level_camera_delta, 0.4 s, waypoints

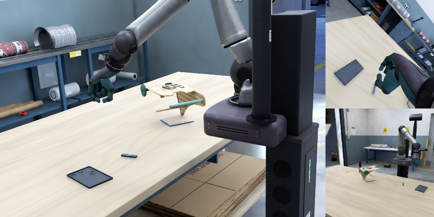R -232 372 1364, 1 100 -1, -87 1 50, 2, tips 17 34 106, 18 59 108, 6 43 74, -9 40 66, -21 39 60. Base. Camera 622, -2 28 96, 100 6 0

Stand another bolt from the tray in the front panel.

R499632500500500500499i500500500m500500500r500500500l500500500 B500500500
